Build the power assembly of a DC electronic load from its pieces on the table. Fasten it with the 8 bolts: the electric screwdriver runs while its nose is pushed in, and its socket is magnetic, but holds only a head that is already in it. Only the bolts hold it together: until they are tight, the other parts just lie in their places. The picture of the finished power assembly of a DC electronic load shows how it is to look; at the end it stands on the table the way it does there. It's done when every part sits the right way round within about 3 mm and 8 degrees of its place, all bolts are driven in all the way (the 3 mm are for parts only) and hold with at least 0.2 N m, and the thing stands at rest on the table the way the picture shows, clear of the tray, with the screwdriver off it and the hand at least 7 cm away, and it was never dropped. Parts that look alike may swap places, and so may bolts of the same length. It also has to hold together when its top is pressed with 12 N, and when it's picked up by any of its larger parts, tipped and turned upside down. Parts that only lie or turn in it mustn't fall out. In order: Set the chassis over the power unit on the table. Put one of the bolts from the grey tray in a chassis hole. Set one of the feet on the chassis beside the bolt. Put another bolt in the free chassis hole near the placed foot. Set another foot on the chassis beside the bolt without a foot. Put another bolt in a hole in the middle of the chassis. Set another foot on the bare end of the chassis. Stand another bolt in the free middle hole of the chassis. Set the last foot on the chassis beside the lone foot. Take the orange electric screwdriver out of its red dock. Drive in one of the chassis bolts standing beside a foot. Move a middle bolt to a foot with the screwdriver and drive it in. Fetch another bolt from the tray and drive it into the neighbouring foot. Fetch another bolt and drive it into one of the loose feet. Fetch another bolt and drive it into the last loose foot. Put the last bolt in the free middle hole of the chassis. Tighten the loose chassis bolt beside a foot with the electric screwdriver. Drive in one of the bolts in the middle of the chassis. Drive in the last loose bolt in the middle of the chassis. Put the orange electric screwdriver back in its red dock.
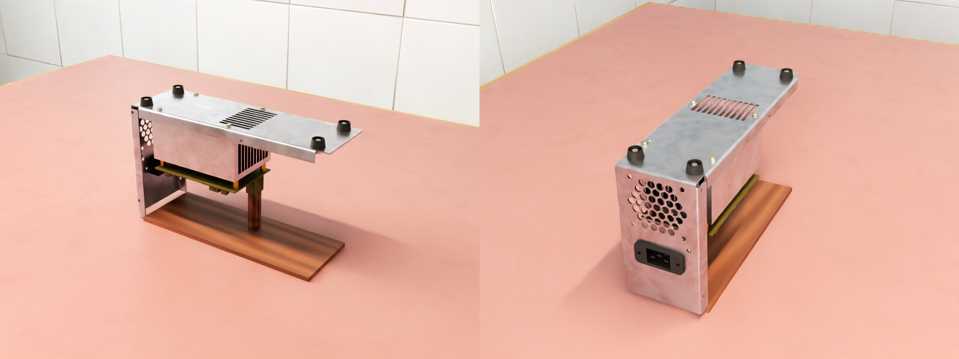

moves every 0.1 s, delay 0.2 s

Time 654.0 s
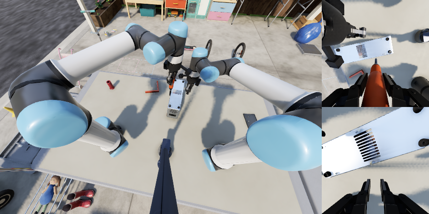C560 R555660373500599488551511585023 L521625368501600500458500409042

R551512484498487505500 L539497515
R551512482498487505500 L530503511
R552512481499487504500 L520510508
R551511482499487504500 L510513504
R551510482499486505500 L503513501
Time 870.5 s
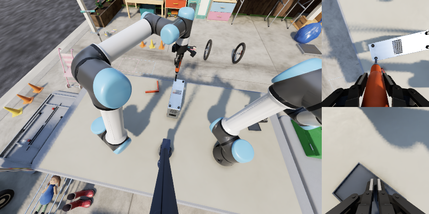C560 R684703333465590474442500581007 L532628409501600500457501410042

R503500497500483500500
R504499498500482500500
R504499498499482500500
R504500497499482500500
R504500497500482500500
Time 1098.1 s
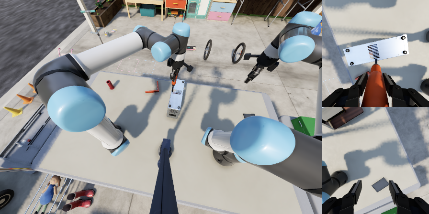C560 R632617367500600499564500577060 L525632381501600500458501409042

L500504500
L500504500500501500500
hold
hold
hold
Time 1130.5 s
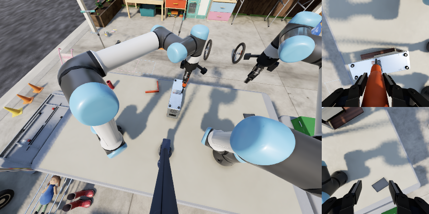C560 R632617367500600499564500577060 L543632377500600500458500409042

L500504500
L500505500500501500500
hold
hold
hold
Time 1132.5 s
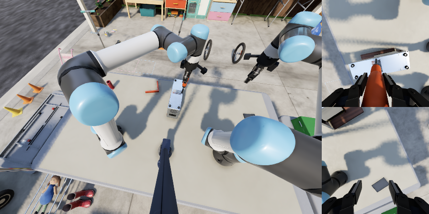C560 R632617367500600499564500577060 L543632377500600500458500409042

hold
hold
hold
hold
hold
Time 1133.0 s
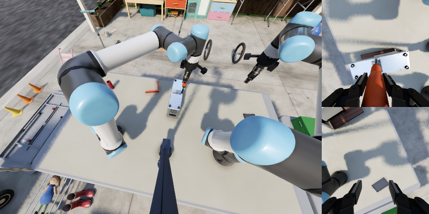C560 R632617367500600499564500577060 L543632377500600500458501409042

hold
hold
hold
hold
hold
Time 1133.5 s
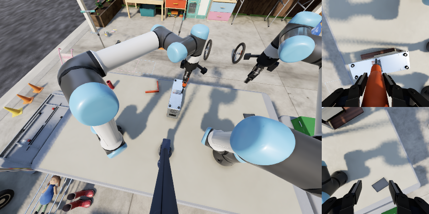C560 R632617367500600499564500577060 L543632377500600500458501409042

hold
hold
hold
hold
hold
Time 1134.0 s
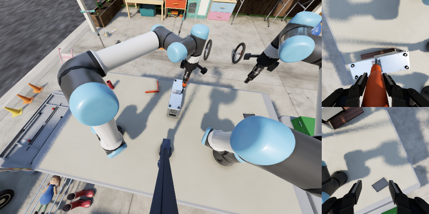C560 R632617367500600499564500577060 L543632377500600500458501409042

hold
hold
hold
hold
hold
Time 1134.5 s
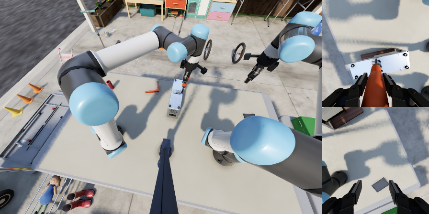C560 R632617367500600499564500577060 L543632377500600500458501409042

hold
hold
hold
hold
hold
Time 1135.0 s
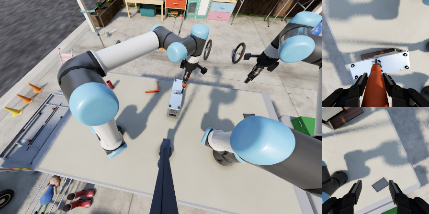C560 R632617367500600499564500577060 L543632377500600500458501409042

hold
hold
hold
hold
hold
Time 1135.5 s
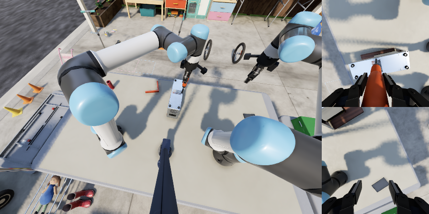C560 R632617367500600499564500577060 L543632377500600500458501409042

hold
hold
hold
hold
hold
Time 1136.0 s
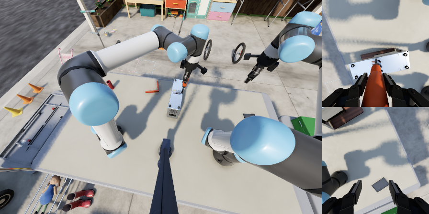C560 R632617367500600499564500577060 L543632377500600500458501409042

hold
hold
hold
hold
hold
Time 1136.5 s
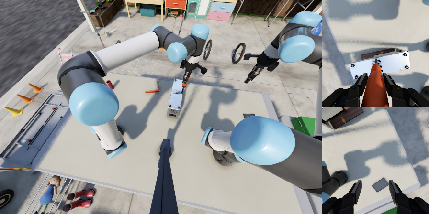C560 R632617367500600499564500577060 L543632377500600500458501409042

hold
hold
hold
hold
hold
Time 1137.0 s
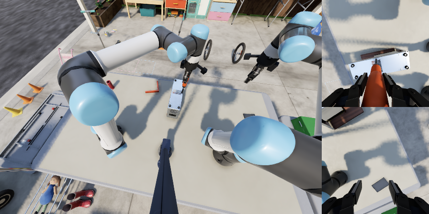C560 R632617367500600499564500577060 L543632377500600500458501409042

hold
hold
hold
hold
hold
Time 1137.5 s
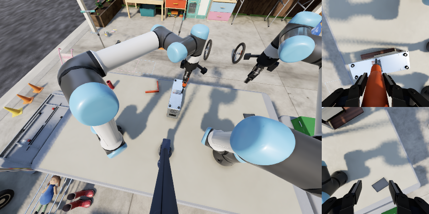C560 R632617367500600499564500577060 L543632377500600500458501409042

hold
hold
hold
hold
hold
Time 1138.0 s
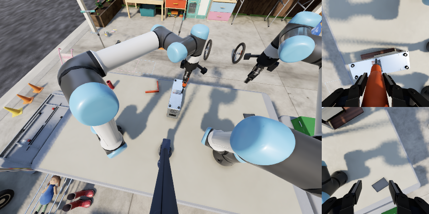C560 R632617367500600499564500577060 L543632377500600500458501409042

hold
hold
hold
hold
hold
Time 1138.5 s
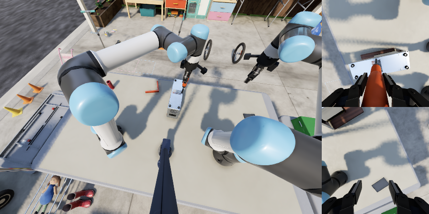C560 R632617367500600499564500577060 L543632377500600500458501409042

hold
hold
hold
hold
hold
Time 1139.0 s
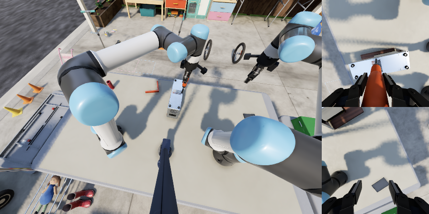C560 R632617367500600499564500577060 L543632377500600500458501409042

hold
hold
hold
hold
hold
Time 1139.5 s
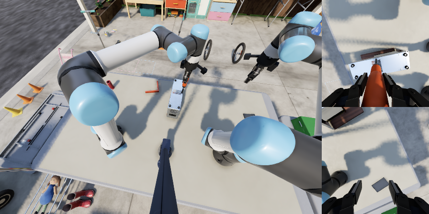C560 R632617367500600499564500577060 L543632377500600500458501409042

hold
hold
hold
hold
hold
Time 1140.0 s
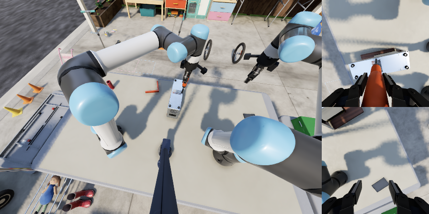C560 R632617367500600499564500577060 L543632377500600500458501409042

hold
hold
hold
hold
hold
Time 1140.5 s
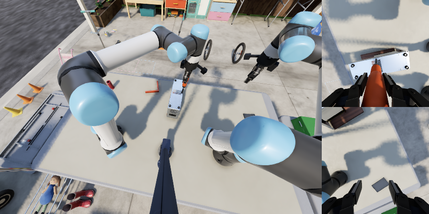C560 R632617367500600499564500577060 L543632377500600500458501409042

hold
hold
hold
hold
hold
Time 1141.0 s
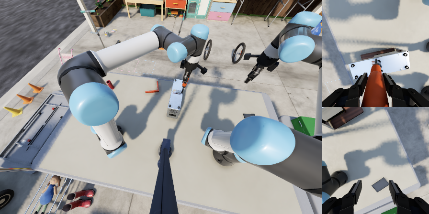C560 R632617367500600499564500577060 L543632377500600500458501409042

hold
hold
hold
hold
hold
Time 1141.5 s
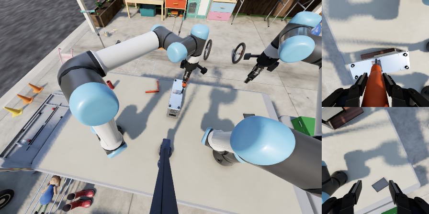C560 R632617367500600499564500577060 L543632377500600500458501409042

hold
hold
hold
hold
hold
